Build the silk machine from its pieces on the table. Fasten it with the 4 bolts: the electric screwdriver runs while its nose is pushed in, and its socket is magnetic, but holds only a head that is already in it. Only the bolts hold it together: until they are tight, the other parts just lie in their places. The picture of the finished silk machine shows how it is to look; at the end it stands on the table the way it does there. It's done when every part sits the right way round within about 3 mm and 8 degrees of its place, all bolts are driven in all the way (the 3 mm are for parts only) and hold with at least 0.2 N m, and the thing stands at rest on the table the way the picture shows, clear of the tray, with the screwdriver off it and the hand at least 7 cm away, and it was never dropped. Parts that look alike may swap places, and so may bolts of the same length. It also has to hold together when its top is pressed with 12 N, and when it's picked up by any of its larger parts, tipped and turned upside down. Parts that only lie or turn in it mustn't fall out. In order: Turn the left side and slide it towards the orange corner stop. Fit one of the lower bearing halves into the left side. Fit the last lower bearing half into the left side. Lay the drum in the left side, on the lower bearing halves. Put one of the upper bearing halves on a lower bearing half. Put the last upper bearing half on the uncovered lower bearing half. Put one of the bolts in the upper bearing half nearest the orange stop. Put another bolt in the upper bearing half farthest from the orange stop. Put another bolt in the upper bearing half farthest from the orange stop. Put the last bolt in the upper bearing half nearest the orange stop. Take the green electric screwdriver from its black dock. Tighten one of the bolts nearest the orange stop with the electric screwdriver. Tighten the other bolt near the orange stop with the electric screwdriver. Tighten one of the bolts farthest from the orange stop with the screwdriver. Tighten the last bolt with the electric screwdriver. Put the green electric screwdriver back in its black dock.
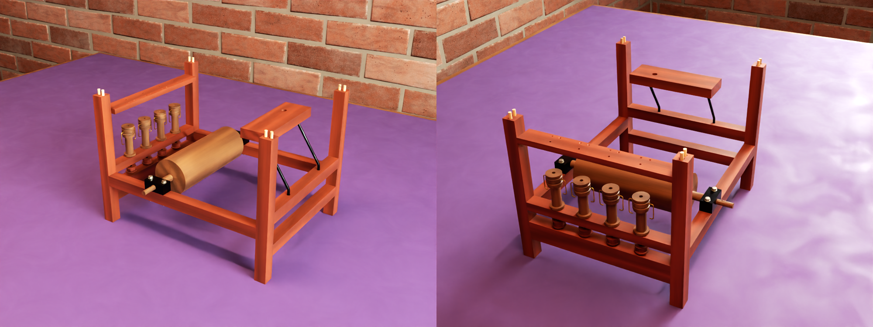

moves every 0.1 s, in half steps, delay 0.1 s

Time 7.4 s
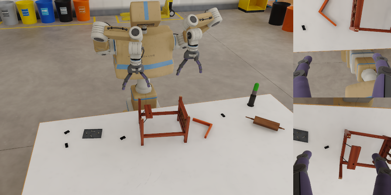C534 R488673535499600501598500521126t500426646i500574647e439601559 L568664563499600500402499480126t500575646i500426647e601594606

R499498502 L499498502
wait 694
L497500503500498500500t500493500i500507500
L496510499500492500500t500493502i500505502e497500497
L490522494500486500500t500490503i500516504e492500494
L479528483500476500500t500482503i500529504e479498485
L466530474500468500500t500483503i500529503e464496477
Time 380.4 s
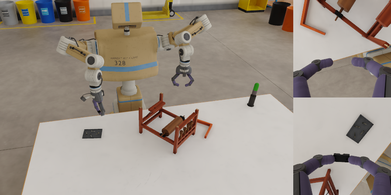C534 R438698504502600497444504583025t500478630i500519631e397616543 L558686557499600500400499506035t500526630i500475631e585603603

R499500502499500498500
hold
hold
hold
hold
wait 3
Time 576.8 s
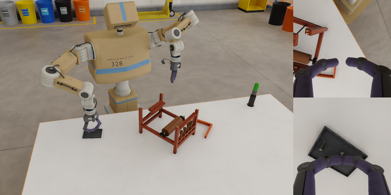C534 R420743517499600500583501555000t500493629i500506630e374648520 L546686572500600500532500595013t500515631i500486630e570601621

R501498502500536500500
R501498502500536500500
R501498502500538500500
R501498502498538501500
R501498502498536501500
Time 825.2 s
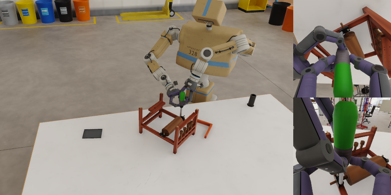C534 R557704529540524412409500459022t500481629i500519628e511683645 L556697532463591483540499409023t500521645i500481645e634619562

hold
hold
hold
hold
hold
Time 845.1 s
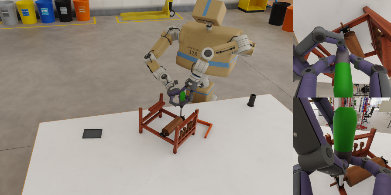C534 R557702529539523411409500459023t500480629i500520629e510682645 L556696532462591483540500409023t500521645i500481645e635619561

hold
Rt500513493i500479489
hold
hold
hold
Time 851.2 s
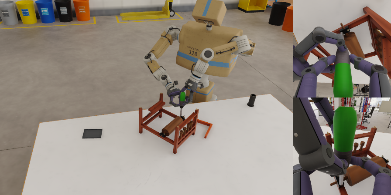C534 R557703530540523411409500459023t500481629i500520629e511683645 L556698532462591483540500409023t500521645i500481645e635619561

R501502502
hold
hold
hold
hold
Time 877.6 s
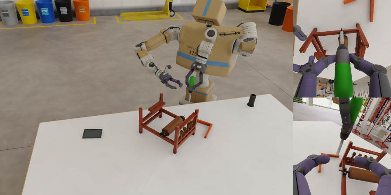C534 R553687554570523433438474426046t500468630i500531631e493668657 L568676541471591470572501430023t500521645i500481645e643603567

B505494505
B510488510
B515483514
B520477519
B526470525
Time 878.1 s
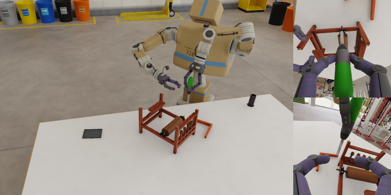C534 R549687551573524435441474424046t500468630i500531631e487669653 L565676538471591469574501433023t500521645i500481645e640603567

B530465529
B534462532
B537459535
B541455538
B543452540
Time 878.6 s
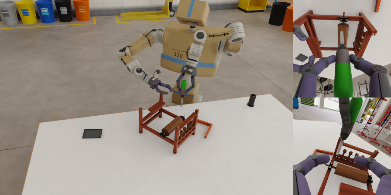C534 R536687539580524444450474417046t500468630i500531631e464668634 L554676528475591466582501442023t500521645i500481645e625603566

B545450542
B545451542
B546450543
B545450542
B543453540
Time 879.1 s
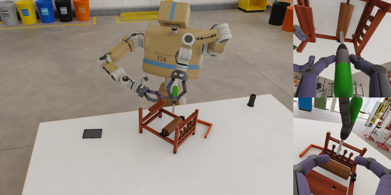C534 R521687520588523458464474410046t500468630i500531631e435668603 L540676512481591463590501456023t500521645i500481645e605603561

B541455538
B538457536
B534461533
B530466529
L505494505 B527470525
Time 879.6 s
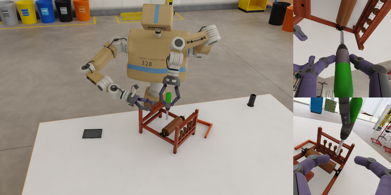C534 R510687502593523470476474406046t500468630i500531631e413668572 L530676497486591461595501469023t500521645i500481645e588603554

B522475521
B517481516
B511487511
B506493505
hold
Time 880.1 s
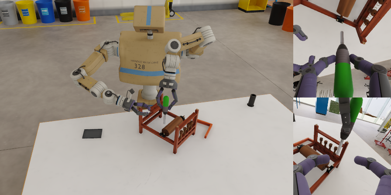C534 R506687493594523476482474405046t500468630i500531631e404668555 L526676490489591460597501475023t500521645i500481645e580603549

hold
hold
hold
hold
hold
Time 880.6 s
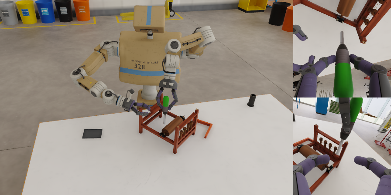C534 R506687493594523476482474405046t500468630i500531631e403668554 L526676489489591460597501475023t500521645i500481645e579603549

hold
hold
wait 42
R503498503504500499500 L503504503
R507498504510502497500 L504520507
R514506506517504495500 L507540509
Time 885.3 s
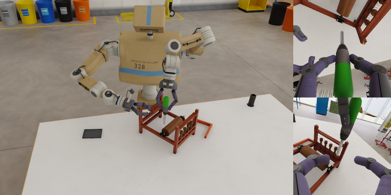C534 R506687493594523476482476405046t500468630i500531631e403669554 L527677490489591460597501475023t500521645i500481645e579603549

R521520507525506493500 L507556509
R532528501529508494500 L506558507
R545530496526506495500 L504546505
R552522494515504496500 L503526503
R554514493 L501510504
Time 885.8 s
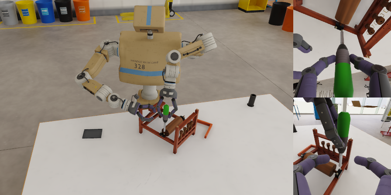C534 R515694493594524477477499403046t500468630i500531631e410673552 L527691491489591460597501475023t500521645i500481645e581610544

R540506495 L501498504
R516500499
hold
hold
hold
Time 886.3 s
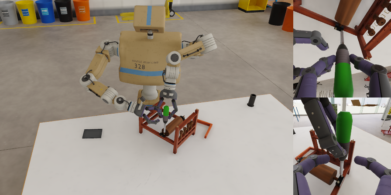C534 R522696492594523477476500403046t500468630i500531631e417675550 L528692491489591460597501475023t500521645i500481645e581611544

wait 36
Li500532483
hold
hold
hold
hold
hold
hold
hold
hold
hold
hold
hold
hold
hold
hold
hold
hold
hold
R501500502 L499498502
R501506502 L498504501498498499500
R501510502 L498508501
R499512502 L499506502
R499510502 L499502502
hold
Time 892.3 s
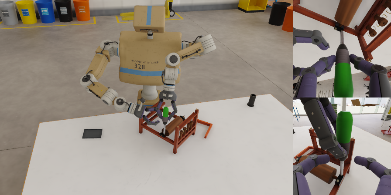C534 R521698491594523477476500403046t500468630i500531631e418676550 L527694490490591459597500476023t500521645i500481645e580612543

hold
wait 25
L501498504499500498500
L501500504
L503498503
hold
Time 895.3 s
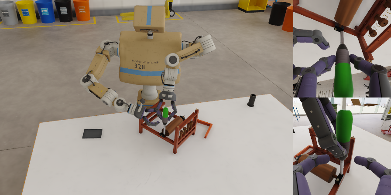C534 R521699491594523477476500403046t500468630i500531631e418677551 L527694490491591459597499475023t500521645i500481645e579612543

L503496503
L504498505
hold
hold
L501498502
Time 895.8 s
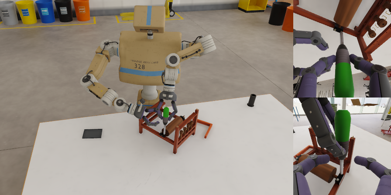C534 R521699491594523477476500403046t500468630i500531631e418677551 L528695491490591459597499475023t500521645i500482645e580612543

L501500502
hold
hold
hold
hold
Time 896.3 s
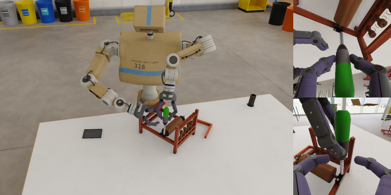C534 R521699491594523477476500403046t500468630i500531631e418677551 L528695491490591459597499476023t500521645i500482645e580613543

hold
hold
Li500532484
hold
hold
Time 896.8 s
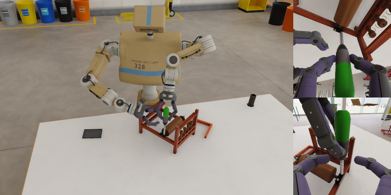C534 R521699491594523477476500403046t500468630i500531631e418677551 L528695491490591459597499476023t500521645i500482645e580613543

hold
hold
hold
hold
hold
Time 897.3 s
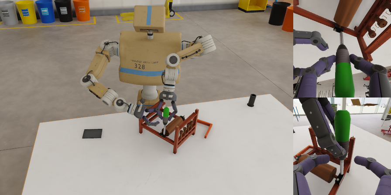C534 R521699491594523477476500403046t500468630i500531631e418677551 L528695491490591459597499476023t500521645i500482645e580613543

hold
hold
hold
hold
hold
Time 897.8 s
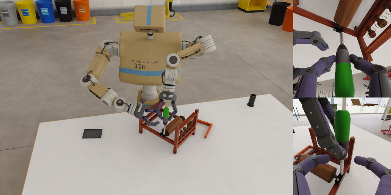C534 R521699491594523477476500403046t500468630i500531631e418677551 L528695491490591459597499476023t500521645i500482645e580613543

hold
hold
hold
L500498500501500498500
L498496499503500495500
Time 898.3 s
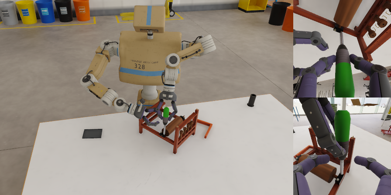C534 R521699491594523476476500403046t500468630i500531631e418677551 L528695491491591459597499476023t500521645i500482645e580613543

L498496501503500495500t500477490
hold
L502494506
hold
hold
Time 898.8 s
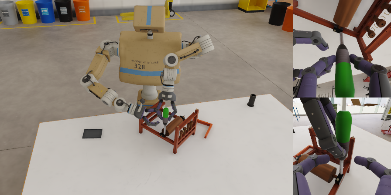C534 R521699491594523476476500403046t500468630i500531631e418677551 L527695491493592460597497475023t500522645i500482645e578612543

hold
L501498504
hold
L501498504
L501498502
hold
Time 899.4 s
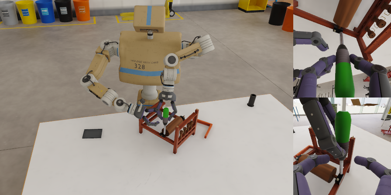C534 R521699491594523476476500403046t500468630i500531631e418677551 L527695491493592460597497476023t500522645i500482645e578612543

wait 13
Li500531484
hold
hold
hold
hold
hold
hold
hold
hold
hold
hold
hold
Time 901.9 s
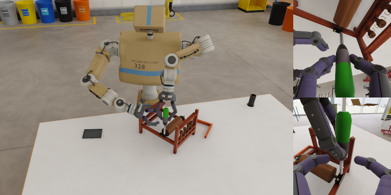C534 R521699491594523477476500403046t500468630i500531631e418677551 L527695491493592460597497475023t500521645i500482645e578613543

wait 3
R502498501
R514502498
R527506494
R534506495
R534504495
R526500497
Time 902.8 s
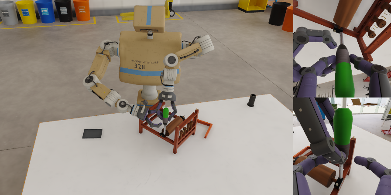C534 R526700490594523477476500403046t500468630i500531631e423677549 L527695491493592460597497475023t500521645i500482645e578613543

R515500500
R506498500
hold
hold
Rt500502500i500496500 Li500531485
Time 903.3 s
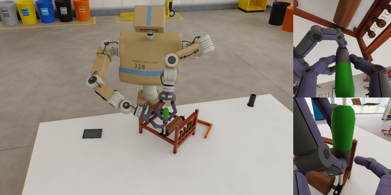C534 R530701489594523477476500403046t500468630i500531631e427677548 L527695491493592460597497475023t500521645i500482645e578613543

Rt500504500
hold
Rt500503499
Rt500504498i500495498
Rt500508497i500489496
Rt500512495i500482491
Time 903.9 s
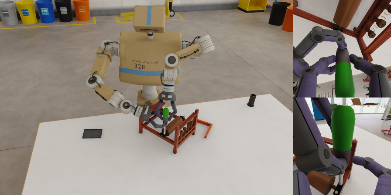C534 R530701489594523477476500403037t500473630i500526630e427677548 L527695491493592460597497475023t500521645i500482645e578613543

Rt500512496i500483492
Rt500509497i500488495
Rt500511496i500484494
Rt500512495i500483493
Rt500514494i500481491
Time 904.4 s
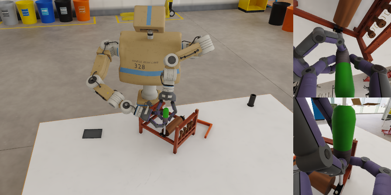C534 R530701489594523477476500403023t500479629i500519628e427677548 L527695490493591460597497475023t500521645i500482645e578613543

Rt500515493i500480490
hold
R501498502
Rt500514493
hold
hold
hold
hold
hold
hold
hold
hold
hold
hold
hold
Lt500476490
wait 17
L501498504
R501500502 L501500504
R501502502 L501502504
R501504502 L501504504
hold
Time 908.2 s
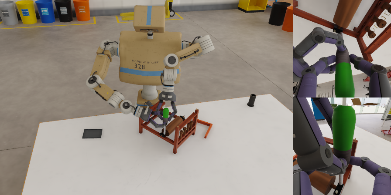C534 R530701489594523477476500403023t500480629i500519629e427677548 L527695491493591460597497475023t500521645i500482645e578613543

R501502502 L501504502
R501502502
R501502502
hold
hold
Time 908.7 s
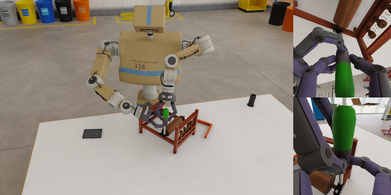C534 R530702489594523476476500403023t500480629i500519629e427677549 L527696490493591460597497475023t500521645i500482645e578613542

hold
L501502502
hold
L501502504
hold
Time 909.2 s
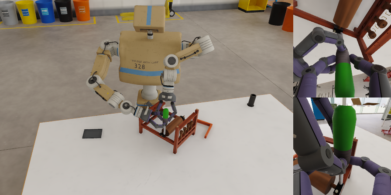C534 R530702489594523476476500403023t500480629i500519629e427677549 L527696490493591460597497475023t500521645i500482645e578613542

hold
R501500502
Ri500480490
hold
hold
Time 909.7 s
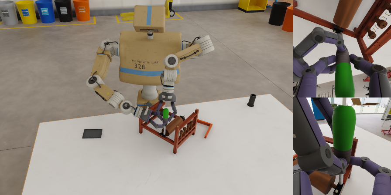C534 R530702489594523476476500403023t500480629i500519629e427677549 L527696491493591460597497476023t500521645i500482645e578613542

R501502502
hold
hold
L501502502
hold
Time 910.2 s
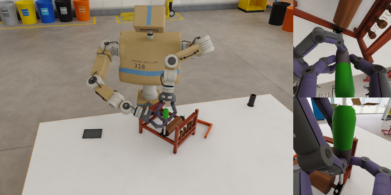C534 R530702489594523476476500403023t500480629i500519629e427677549 L527696491493591460597497476023t500521645i500482645e578613542

hold
R502500501
L501502504
R502502501 Lt500476489
hold
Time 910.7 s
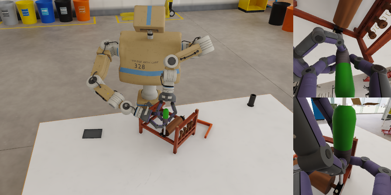C534 R530702489594523476476500403023t500480629i500519629e427677549 L527697490493591460597497476023t500521645i500482645e578614542

hold
hold
L499502504
hold
Li500530486
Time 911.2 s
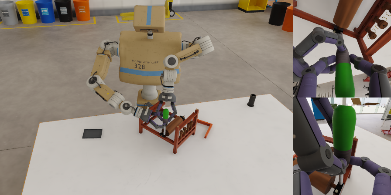C534 R530703489594523476476500403023t500480629i500519629e427678549 L527697490493591460597497476023t500521645i500482645e578614542

hold
hold
L501502504
hold
R502500501
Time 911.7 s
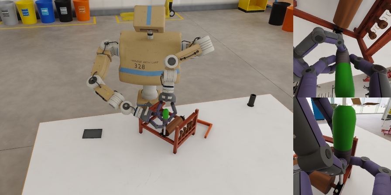C534 R530703489594523476476500403023t500480629i500519629e427678549 L527697490493591460597497476023t500521645i500482645e578614542

hold
hold
hold
R502502501 L501502504
hold
